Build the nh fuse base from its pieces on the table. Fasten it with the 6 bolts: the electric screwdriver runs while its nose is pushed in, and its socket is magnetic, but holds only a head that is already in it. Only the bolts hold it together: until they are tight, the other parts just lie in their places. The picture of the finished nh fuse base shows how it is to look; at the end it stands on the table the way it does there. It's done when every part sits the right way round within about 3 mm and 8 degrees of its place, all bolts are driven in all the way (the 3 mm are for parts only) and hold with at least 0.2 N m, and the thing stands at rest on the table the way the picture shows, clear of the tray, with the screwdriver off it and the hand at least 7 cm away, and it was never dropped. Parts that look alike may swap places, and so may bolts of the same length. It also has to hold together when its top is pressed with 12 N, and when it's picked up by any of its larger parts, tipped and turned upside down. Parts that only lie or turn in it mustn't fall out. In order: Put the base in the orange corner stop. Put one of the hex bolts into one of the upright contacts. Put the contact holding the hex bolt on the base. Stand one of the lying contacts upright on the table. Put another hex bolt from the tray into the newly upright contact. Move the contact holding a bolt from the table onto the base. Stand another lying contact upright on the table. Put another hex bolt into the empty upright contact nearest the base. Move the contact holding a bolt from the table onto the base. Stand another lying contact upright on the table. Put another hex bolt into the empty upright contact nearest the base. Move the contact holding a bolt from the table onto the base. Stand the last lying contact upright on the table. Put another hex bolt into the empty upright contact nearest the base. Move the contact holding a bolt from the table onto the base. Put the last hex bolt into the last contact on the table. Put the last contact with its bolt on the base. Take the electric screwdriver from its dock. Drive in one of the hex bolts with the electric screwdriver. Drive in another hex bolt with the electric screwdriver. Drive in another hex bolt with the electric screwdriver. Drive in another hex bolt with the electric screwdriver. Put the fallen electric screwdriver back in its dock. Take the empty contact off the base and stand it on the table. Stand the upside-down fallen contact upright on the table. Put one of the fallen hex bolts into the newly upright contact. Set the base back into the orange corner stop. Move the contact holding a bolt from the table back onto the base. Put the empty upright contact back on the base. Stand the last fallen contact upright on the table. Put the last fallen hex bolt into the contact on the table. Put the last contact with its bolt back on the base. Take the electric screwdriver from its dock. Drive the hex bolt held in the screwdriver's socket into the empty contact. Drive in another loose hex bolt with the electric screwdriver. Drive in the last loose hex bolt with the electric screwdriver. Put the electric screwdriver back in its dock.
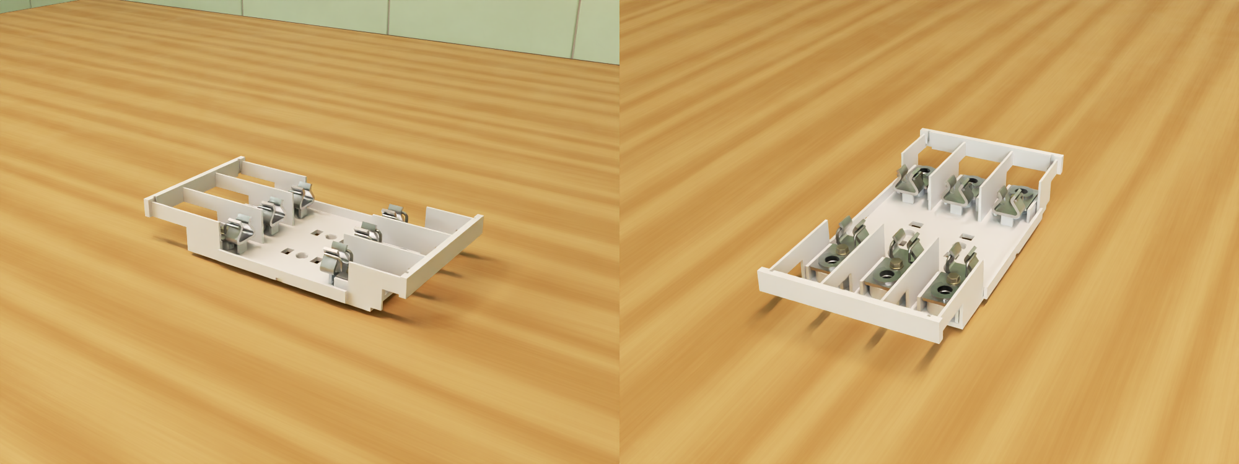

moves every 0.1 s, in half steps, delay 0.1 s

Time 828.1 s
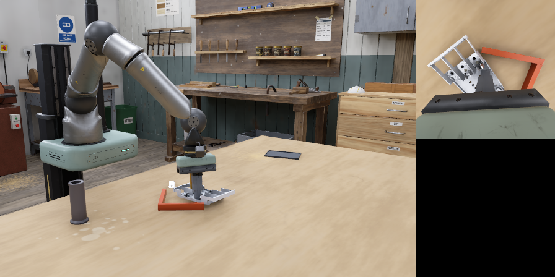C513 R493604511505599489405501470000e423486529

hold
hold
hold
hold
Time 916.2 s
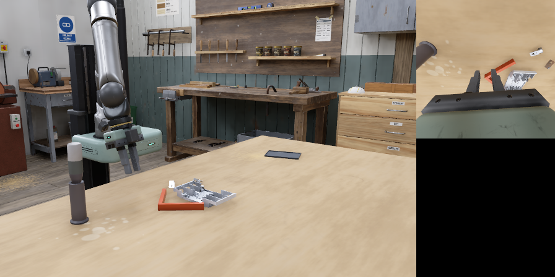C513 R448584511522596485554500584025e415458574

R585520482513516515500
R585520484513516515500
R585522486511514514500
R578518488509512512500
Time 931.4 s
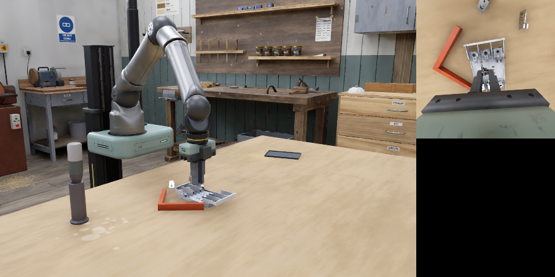C513 R493595519500600500571500570014e461478581

hold
hold
hold
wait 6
R502484502
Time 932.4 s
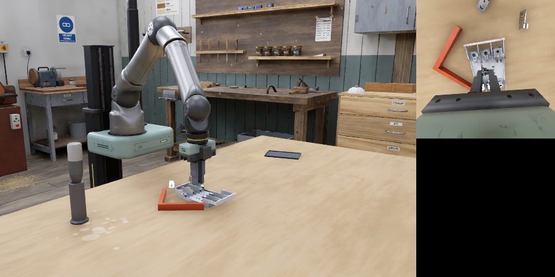C513 R493595519500600500571500570014e461478581

R504464504500502500500
R515470523496518496500
R532496547492538492500
R541512560488548491500
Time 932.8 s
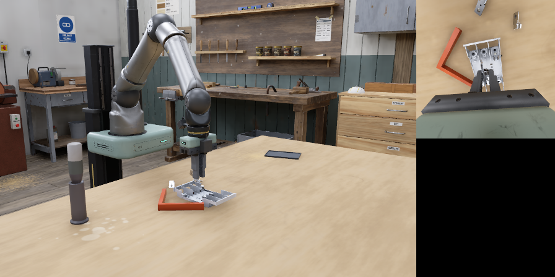C513 R494590521502600498575500566014e461475585

R539516562486552493500
R537518562486552493500
R539520560484550495500
R541520560484550497500
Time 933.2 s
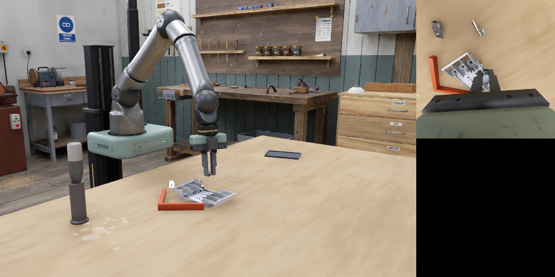C513 R503593535505599486595500532014e468471598

R543520564484550499500
R535520556486544501500
R528518545488536501500
R517518527492524500500
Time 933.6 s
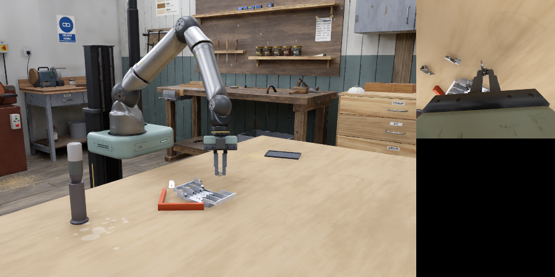C513 R512598548499596474600500496014e482475617

R509522514496510500500
R502522504
R502518502
R502512500
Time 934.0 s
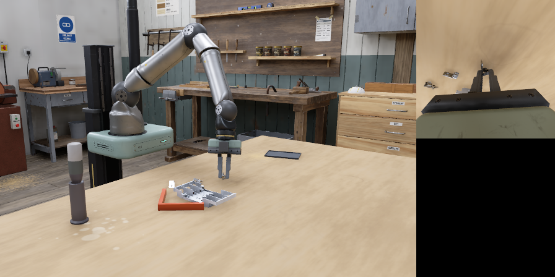C513 R514602552495595470599500485014e488480624

R500508498
R500504500
R500502500
hold
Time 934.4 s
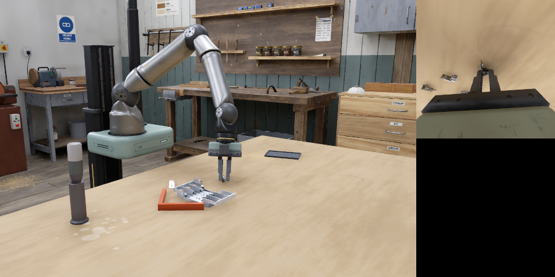C513 R514604552495595470599500485014e489481623

hold
hold
hold
R500502500
R500506500
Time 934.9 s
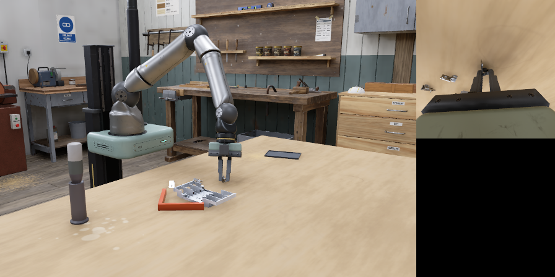C513 R514604552495595470599500485014e489481623

R500506498
hold
R500502500
hold
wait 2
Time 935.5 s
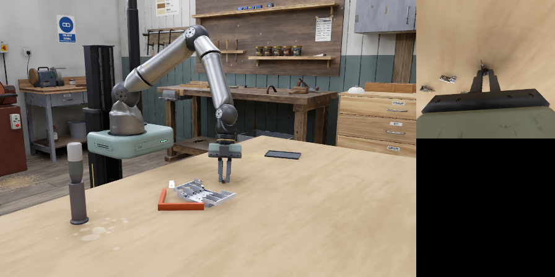C513 R514605552495595470599500485014e489482623

R500502502500500500509
hold
hold
hold
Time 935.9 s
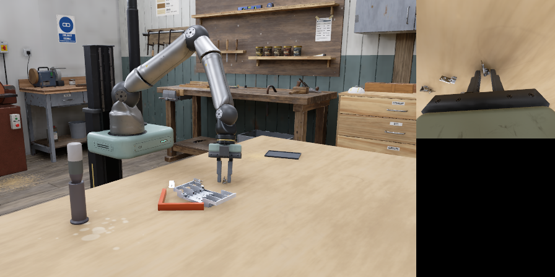C513 R514606552495595470599500485023e489482623

hold
hold
hold
hold
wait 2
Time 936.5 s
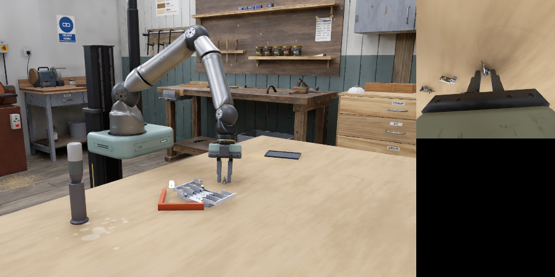C513 R514606552495595470599500485023e489482623

hold
hold
hold
hold
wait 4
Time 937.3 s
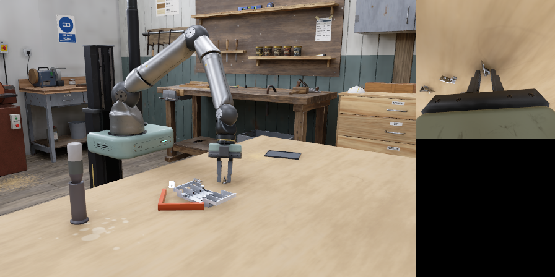C513 R514606552495595470599500485023e489482623

hold
hold
hold
hold
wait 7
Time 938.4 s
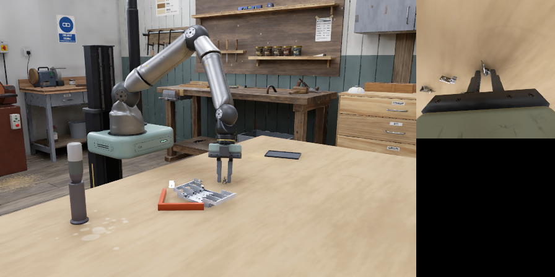C513 R514606552495595470599500485023e489482623

hold
hold
hold
hold
hold
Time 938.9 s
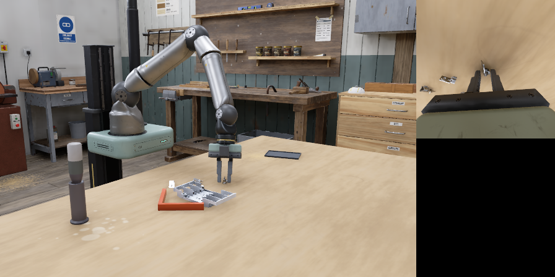C513 R514606552495595470599500485023e489482623

hold
hold
hold
hold
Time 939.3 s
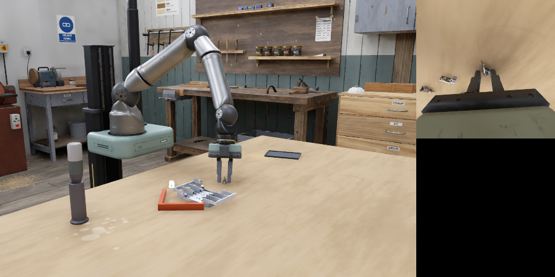C513 R514606552495595470599500485023e489482623

hold
hold
hold
hold
hold
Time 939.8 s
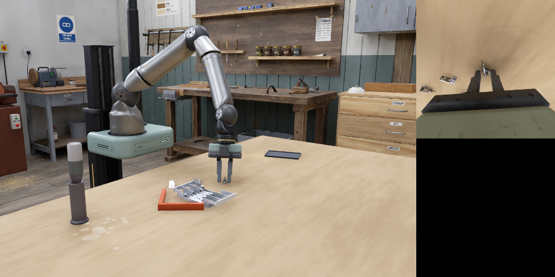C513 R514606552495595470599500485023e489482623

hold
R500484500
R498462500500500500523
R498446502504494500500
R502440506512486499500
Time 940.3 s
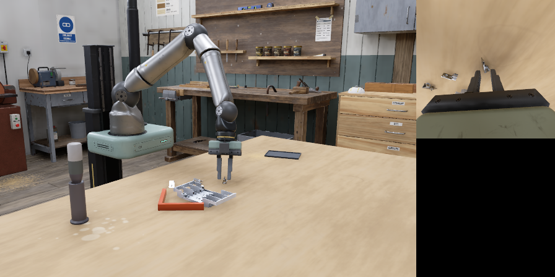C513 R514601552496595470599500485024e487479624

R504456506524468499500
R504482506538444502500
R504498504546432506500
R504502504549430512500
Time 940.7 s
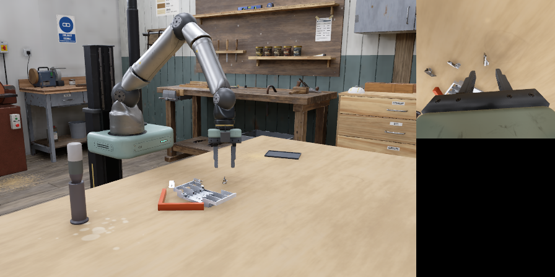C513 R515592554500599487599501511046e477471613

R504504506547430520500
R504504506545430526500
R502504506539430530500
R500506504536430534500
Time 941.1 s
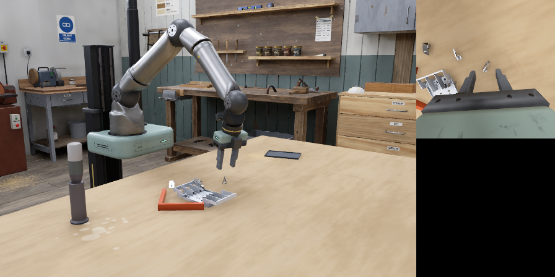C513 R516593555484597520579501561046e477481596

R500508504530432539500
R502510504522432541500
R502512506514442537500
R504514506507458530500
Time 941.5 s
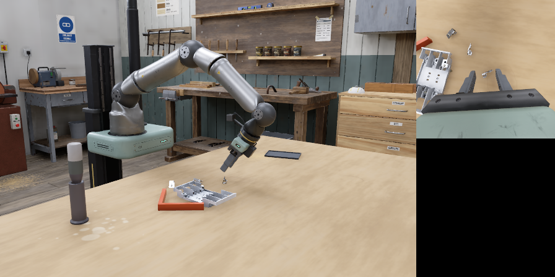C513 R516594556442579520531499595046e491504593

R502518504505474518500
R502520502500490508500
R502518500
R502510500
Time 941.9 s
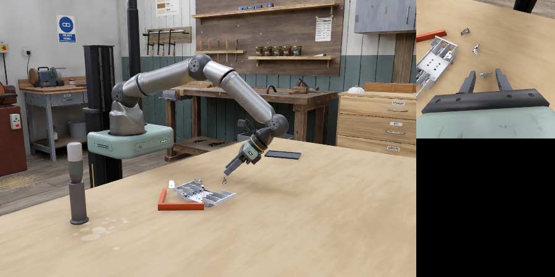C513 R517598557430571511516499599046e494510595

R500506500
hold
R500502500
hold
